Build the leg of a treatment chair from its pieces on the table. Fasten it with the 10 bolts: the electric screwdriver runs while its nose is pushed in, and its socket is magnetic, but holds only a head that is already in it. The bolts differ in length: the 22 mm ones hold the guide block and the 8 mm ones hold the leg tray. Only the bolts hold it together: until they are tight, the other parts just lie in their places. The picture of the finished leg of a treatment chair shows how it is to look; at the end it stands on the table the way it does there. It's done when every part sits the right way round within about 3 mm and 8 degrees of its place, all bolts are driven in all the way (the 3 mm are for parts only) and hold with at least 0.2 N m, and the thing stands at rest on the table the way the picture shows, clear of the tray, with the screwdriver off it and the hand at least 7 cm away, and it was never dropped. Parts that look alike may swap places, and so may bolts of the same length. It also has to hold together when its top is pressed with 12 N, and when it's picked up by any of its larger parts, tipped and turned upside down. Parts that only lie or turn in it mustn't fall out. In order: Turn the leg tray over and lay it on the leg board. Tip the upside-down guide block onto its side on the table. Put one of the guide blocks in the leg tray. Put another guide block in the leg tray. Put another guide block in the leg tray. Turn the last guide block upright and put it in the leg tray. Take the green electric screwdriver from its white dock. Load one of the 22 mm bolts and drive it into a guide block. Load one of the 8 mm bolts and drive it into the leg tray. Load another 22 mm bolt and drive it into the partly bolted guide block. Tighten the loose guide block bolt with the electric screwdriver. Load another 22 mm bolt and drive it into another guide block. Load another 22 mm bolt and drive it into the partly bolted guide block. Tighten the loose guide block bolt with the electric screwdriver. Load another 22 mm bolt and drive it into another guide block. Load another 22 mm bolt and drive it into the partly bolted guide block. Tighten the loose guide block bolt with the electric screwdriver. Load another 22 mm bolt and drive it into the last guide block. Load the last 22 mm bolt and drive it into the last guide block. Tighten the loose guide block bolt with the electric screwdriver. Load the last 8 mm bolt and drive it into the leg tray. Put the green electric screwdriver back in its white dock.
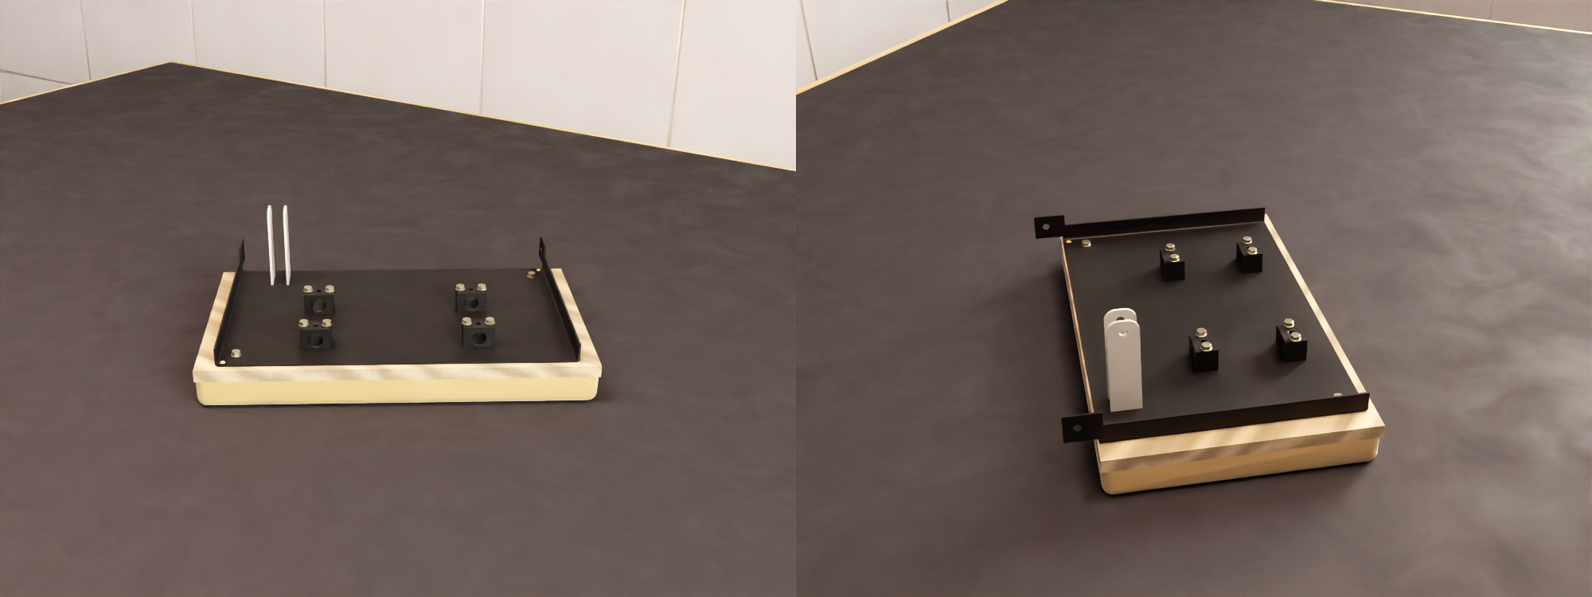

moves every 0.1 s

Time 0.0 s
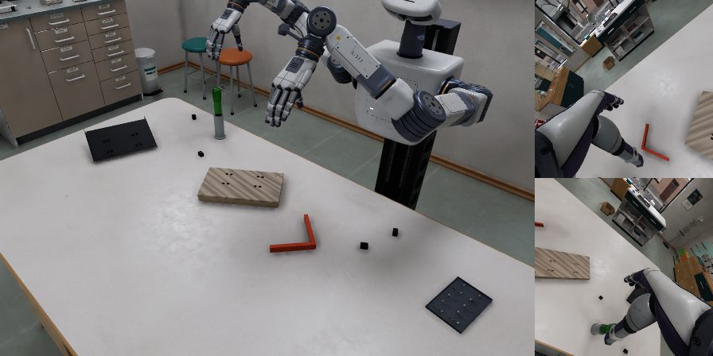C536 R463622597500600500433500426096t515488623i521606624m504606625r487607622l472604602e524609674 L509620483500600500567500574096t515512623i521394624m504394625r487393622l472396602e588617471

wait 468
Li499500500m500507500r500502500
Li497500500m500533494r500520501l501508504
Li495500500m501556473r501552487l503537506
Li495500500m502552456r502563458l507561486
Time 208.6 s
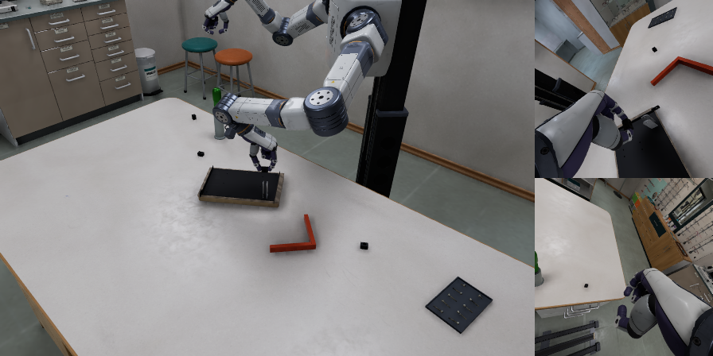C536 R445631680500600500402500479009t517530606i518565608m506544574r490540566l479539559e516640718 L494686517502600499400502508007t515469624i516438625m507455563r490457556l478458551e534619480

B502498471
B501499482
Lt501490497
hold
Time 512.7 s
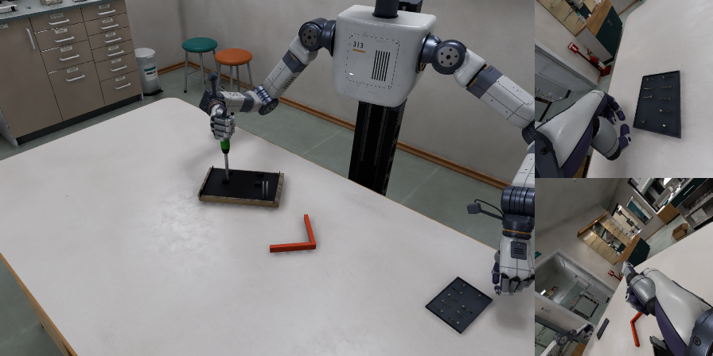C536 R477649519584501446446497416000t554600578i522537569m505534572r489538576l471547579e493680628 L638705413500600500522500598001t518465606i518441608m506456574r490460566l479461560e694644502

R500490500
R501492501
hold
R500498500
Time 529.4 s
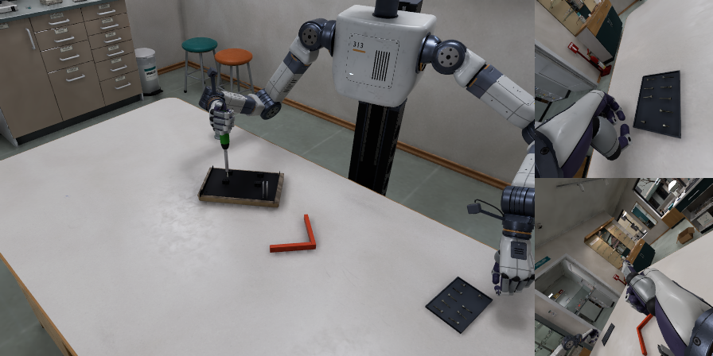C536 R477643518584496446446492416000t554600578i522537569m505534572r489538576l471547579e495683624 L638705413500600500522500598001t518465606i518441608m506456574r490460566l479461560e694644502

R501499501
hold
R500499501
hold
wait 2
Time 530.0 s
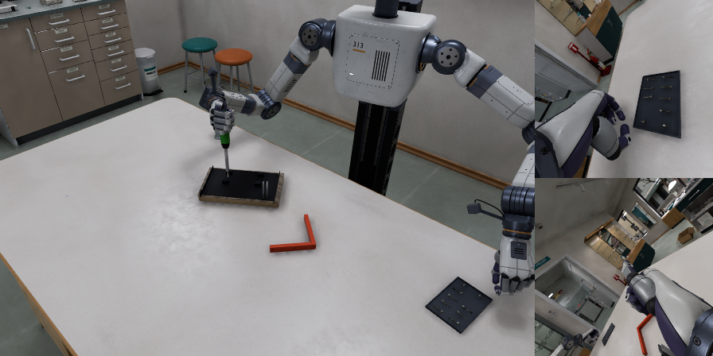C536 R477643519584496446446492416000t554600578i522537569m505534572r489538576l471547579e496683624 L638705413500600500522500598001t518465606i518441608m506456574r490460566l479461560e694644502

Re502502497
hold
hold
hold
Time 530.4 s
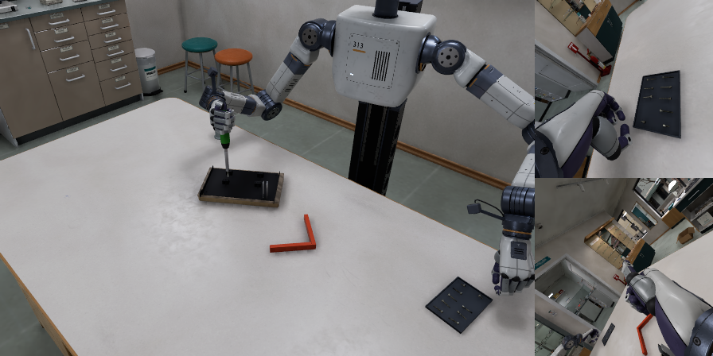C536 R477643519584496446446492416000t554600578i522537569m505534572r489538576l471547579e496684623 L638705413500600500522500598001t518465606i518441608m506456574r490460566l479461560e694644502

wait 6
R500499500
R500499499
hold
R501499500
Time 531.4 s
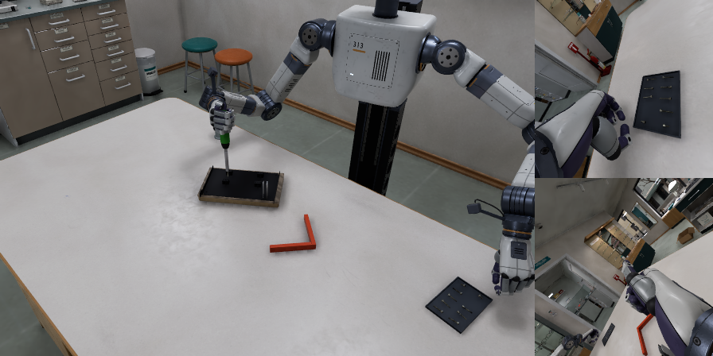C536 R477643518584496446446492416000t554600578i522537569m505534572r489538576l471547579e496684623 L638705413500600500522500598001t518465606i518441608m506456574r490460566l479461560e694644502

R501498501
R500498502
R498498501
R498499500
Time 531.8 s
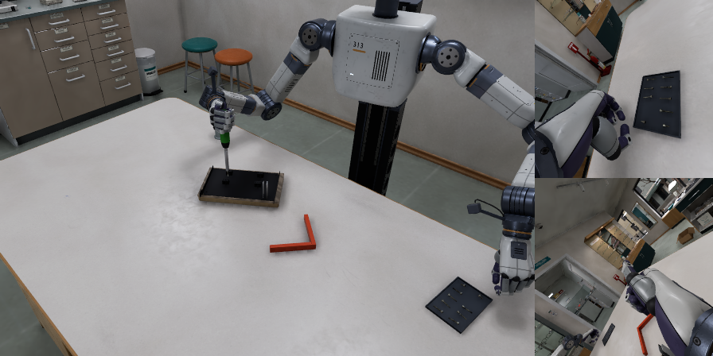C536 R477643519584496446446492416000t554600578i522537569m505534572r489538576l471547579e496683623 L638705413500600500522500598001t518465606i518441608m506456574r490460566l479461560e694644502

R498499499
R500499498
R501498498
R502498499
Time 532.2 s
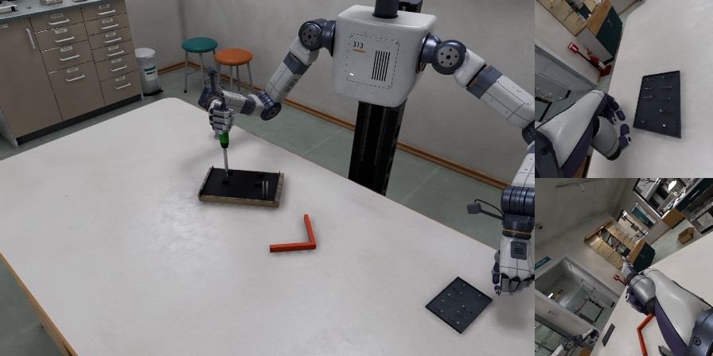C536 R476642518584496446446492416000t554600578i522537569m505534572r489538576l471547579e495683622 L638705413500600500522500598001t518465606i518441608m506456574r490460566l479461560e694644502

hold
R501499501
R500499501
hold
R500499501
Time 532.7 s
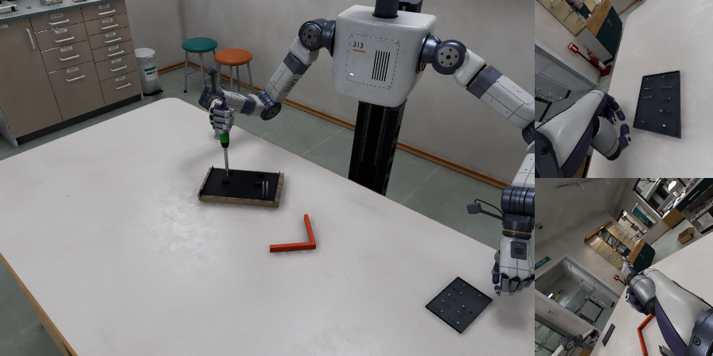C536 R477642518584496446446492416000t554600578i522537569m505534572r489538576l471547579e495683623 L638705413500600500522500598001t518465606i518441608m506456574r490460566l479461560e694644502

hold
hold
hold
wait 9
R501499500
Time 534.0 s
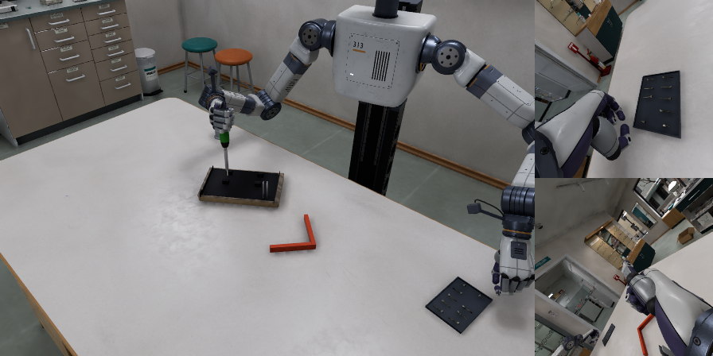C536 R477642518584496446446492416000t554600578i522537569m505534572r489538576l471547579e495683623 L638705413500600500522500598001t518465606i518441608m506456574r490460566l479461560e694644502

R502499499
hold
R502499500
R501498502499500501500
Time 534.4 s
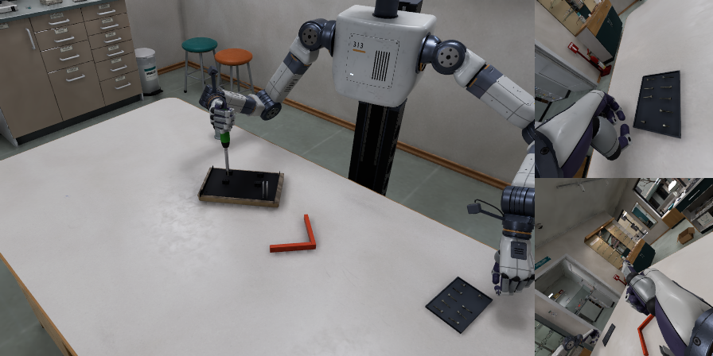C536 R477642518584496446446492416000t554600578i522537569m505534572r489538576l471547579e496683623 L638705413500600500522500598001t518465606i518441608m506456574r490460566l479461560e694644502

R500498502
R499498501
R498499500
R498499499
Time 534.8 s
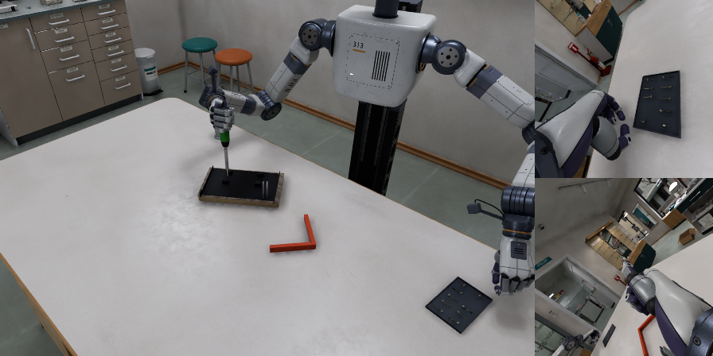C536 R477641519584496446446491416000t554600578i522537569m505534572r489538576l471547579e496683623 L638705413500600500522500598001t518465606i518441608m506456574r490460566l479461560e694644502

R499498498
R501498498
R502499499
R502499501
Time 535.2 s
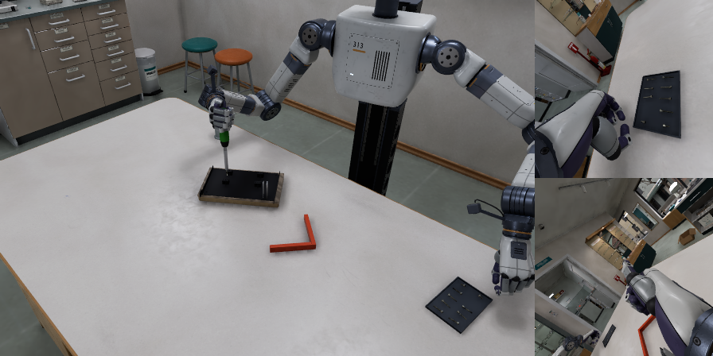C536 R477641518584496446446491416000t554600578i522537569m505534572r489538576l471547579e495683622 L638705413500600500522500598001t518465606i518441608m506456574r490460566l479461560e694644502

hold
hold
R500499501
hold
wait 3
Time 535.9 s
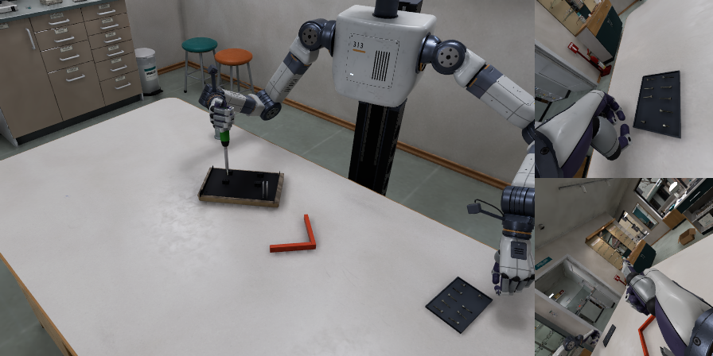C536 R477641518584496446446491416000t554600578i522537569m505534572r489538576l471547579e495683622 L638705413500600500522500598001t518465606i518441608m506456574r490460566l479461560e694644502

hold
hold
hold
hold
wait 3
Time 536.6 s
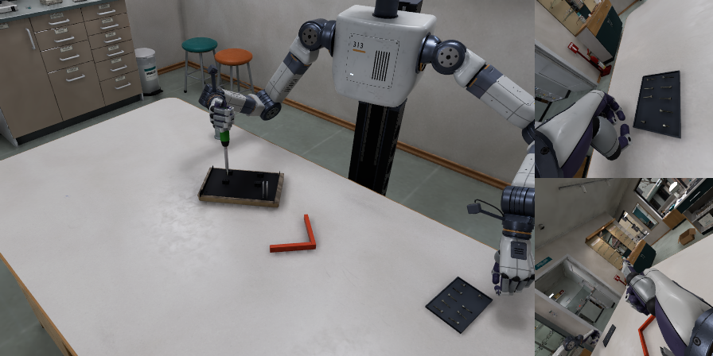C536 R477641518584496446446491416000t554600578i522537569m505534572r489538576l471547579e495683622 L638705413500600500522500598001t518465606i518441608m506456574r490460566l479461560e694644502

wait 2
R500499500
R500499500501500500500
hold
R501498501
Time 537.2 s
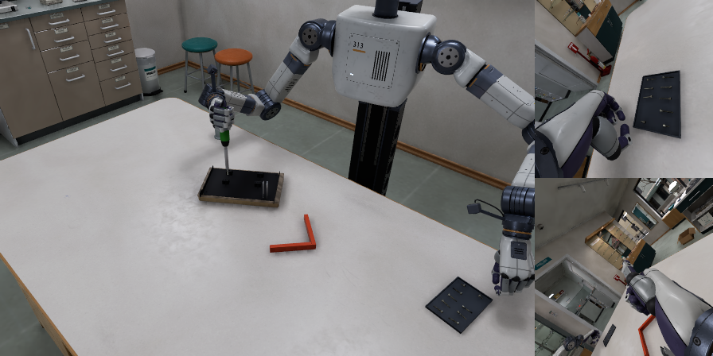C536 R477641518584496446446492416000t554600578i522537569m505534572r489538576l471547579e495683622 L638705413500600500522500598001t518465606i518441608m506456574r490460566l479461560e694644502

R501498502
hold
R499499502
R498499501
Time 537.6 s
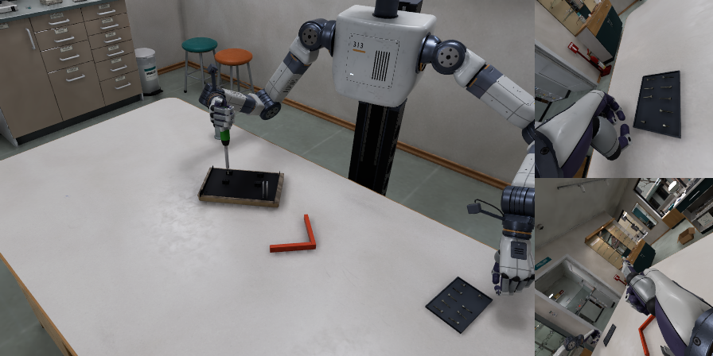C536 R477640519584496446446492416000t554600578i522537569m505534572r489538576l471547579e495683623 L638705413500600500522500598001t518465606i518441608m506456574r490460566l479461560e694644502

R498498499
R500498498
R501498498
R502499499
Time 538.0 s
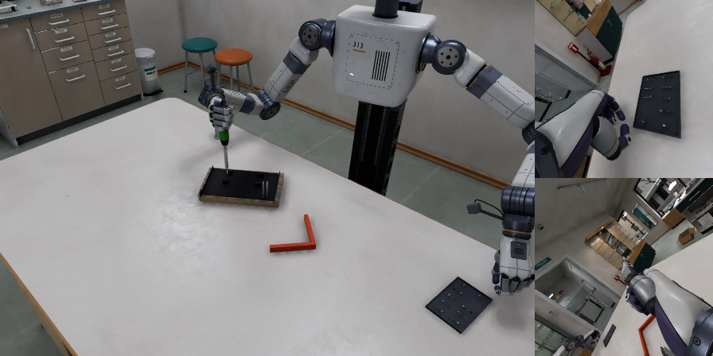C536 R476640519584496446446492416000t554600578i522537569m505534572r489538576l471547579e495683623 L638705413500600500522500598001t518465606i518441608m506456574r490460566l479461560e694644502

hold
R501499501
hold
hold
hold
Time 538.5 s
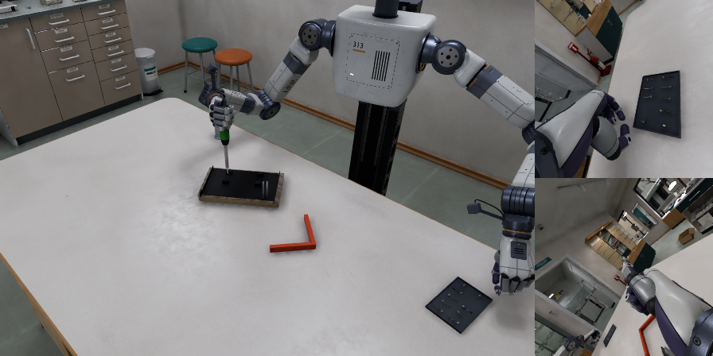C536 R477640519584496446446492416000t554600578i522537569m505534572r489538576l471547579e495683623 L638705413500600500522500598001t518465606i518441608m506456574r490460566l479461560e694644502

hold
hold
hold
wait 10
R500501500
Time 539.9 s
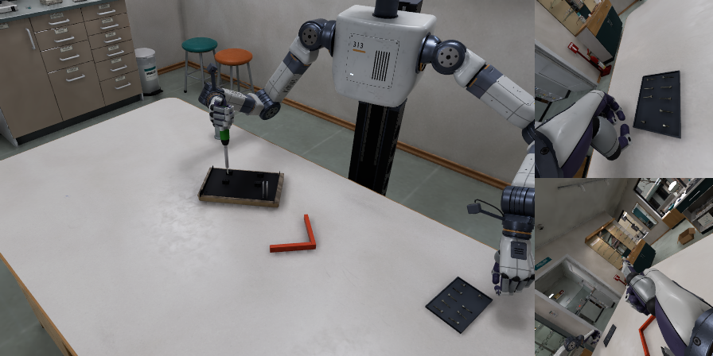C536 R477640519584496446446492416000t554600578i522537569m505534572r489538576l471547579e495683623 L638705413500600500522500598001t518465606i518441608m506456574r490460566l479461560e694644502

R500504500
R500507500
R500508500
R500508500
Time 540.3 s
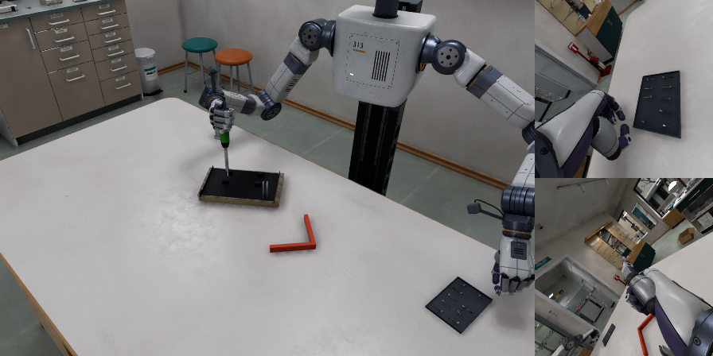C536 R477642518584496446446492416000t554600578i522537569m505534572r489538576l471547579e496683623 L638705413500600500522500598001t518465606i518441608m506456574r490460566l479461560e694644502

R500508500
R500506500
R500503500
hold
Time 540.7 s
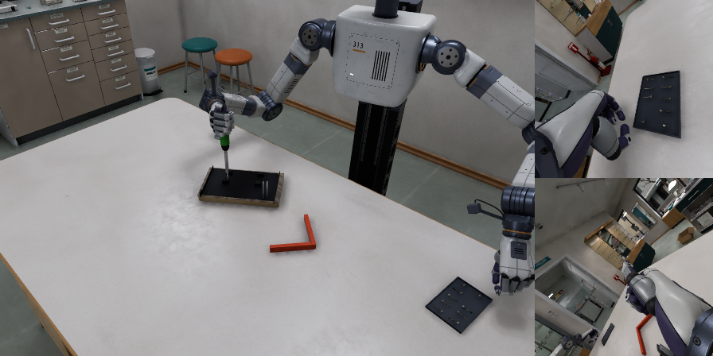C536 R477645518584496446446492416000t554600578i522537569m505534572r489538576l471547579e497684623 L638705413500600500522500598001t518465606i518441608m506456574r490460566l479461560e694644502

hold
hold
hold
hold
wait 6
